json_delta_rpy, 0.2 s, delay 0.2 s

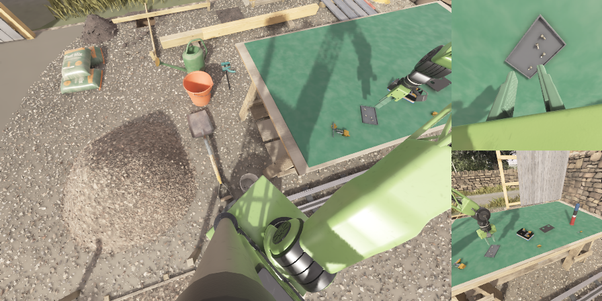R 909 46 65, 1 -1 -100, -100 0 -1, 35. Base. Camera -20 235 713, 25 26 -93, 72 -69 0

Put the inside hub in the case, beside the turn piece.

{"arm": {"position": {"x": -42.6, "y": 2.2, "z": 9.6}, "rotation": {"roll": 2.4, "pitch": 0.4, "yaw": -9.9}, "grip": 0.50}}
